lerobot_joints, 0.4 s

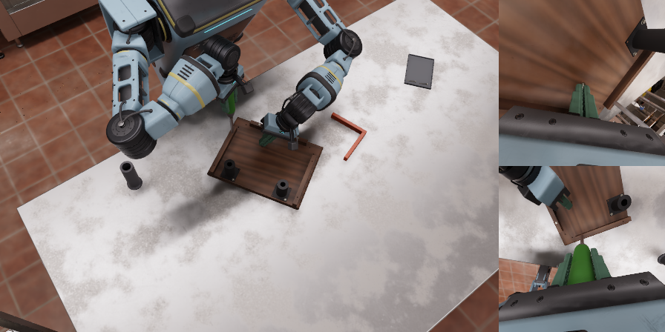R joints 116 35 -73 138 -85 101 -101, 332 -113 946, 5 3 -100, 40 -92 -1, 33. L joints 90 16 -73 94 -95 81 36, 423 -47 790, -28 -40 -87, -51 -71 49, 2. Torso joints 365. Base. Camera 986 -524 1961, -39 29 -88, 59 81 1
{"right_j1.pos": 116.1, "right_j2.pos": 34.6, "right_j3.pos": -73.4, "right_j4.pos": 137.7, "right_j5.pos": -85.4, "right_j6.pos": 100.8, "right_j7.pos": -100.6, "right_grip.pos": 30, "left_j1.pos": 89.7, "left_j2.pos": 16.0, "left_j3.pos": -72.9, "left_j4.pos": 94.0, "left_j5.pos": -95.4, "left_j6.pos": 81.3, "left_j7.pos": 35.9, "left_grip.pos": 1, "t1.pos": 365.3, "forward.pos": 0.0, "left.pos": 0.0, "turn_left.pos": 0.0}

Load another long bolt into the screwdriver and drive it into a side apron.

{"right_j1.pos": 116.7, "right_j2.pos": 35.9, "right_j3.pos": -71.7, "right_j4.pos": 140.3, "right_j5.pos": -85.5, "right_j6.pos": 100.2, "right_j7.pos": -99.4, "right_grip.pos": 0, "left_j1.pos": 88.8, "left_j2.pos": 15.7, "left_j3.pos": -74.0, "left_j4.pos": 93.0, "left_j5.pos": -96.9, "left_j6.pos": 80.4, "left_j7.pos": 35.4, "left_grip.pos": 0, "t1.pos": 365.2, "forward.pos": 0.1, "left.pos": -0.2, "turn_left.pos": 0.0}
